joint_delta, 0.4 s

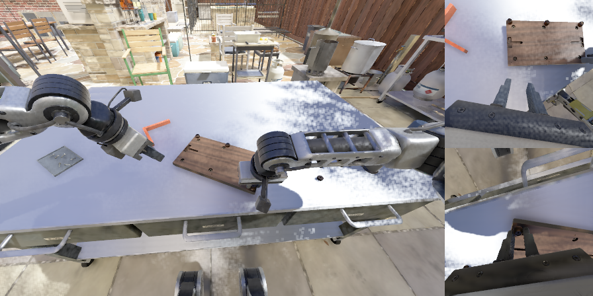R joints 75 40 -92 128 -121 87 89, 362 -109 49, 26 0 -97, -1 100 0, 19. L joints 89 64 -86 129 -99 70 26, 406 172 152, 32 -27 -91, -64 -77 0, 33. Torso joints 334. Base. Head -2 45. Camera 121 -3 449, 71 -3 -71, -4 -100 0

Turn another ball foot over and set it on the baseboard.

R490500492493485491498496 B500500500
